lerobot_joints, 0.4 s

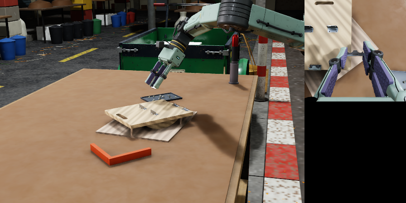R joints -43 109 100 108 111 90 -113, 804 30 109, 43 47 -77, 73 -68 0, 32. Torso joints 607. Base. Camera 386 1511 483, 27 -92 -28, -96 -27 -2
{"j1.pos": -42.8, "j2.pos": 109.5, "j3.pos": 99.7, "j4.pos": 108.0, "j5.pos": 111.2, "j6.pos": 90.2, "j7.pos": -113.4, "grip.pos": 26, "t1.pos": 606.6, "forward.pos": 0.0, "left.pos": 0.0, "turn_left.pos": 0.0}

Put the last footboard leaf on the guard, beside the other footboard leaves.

{"j1.pos": -42.2, "j2.pos": 110.3, "j3.pos": 110.7, "j4.pos": 113.2, "j5.pos": 130.0, "j6.pos": 92.9, "j7.pos": -123.3, "grip.pos": 20, "t1.pos": 606.6, "forward.pos": 0.0, "left.pos": 0.0, "turn_left.pos": 0.0}
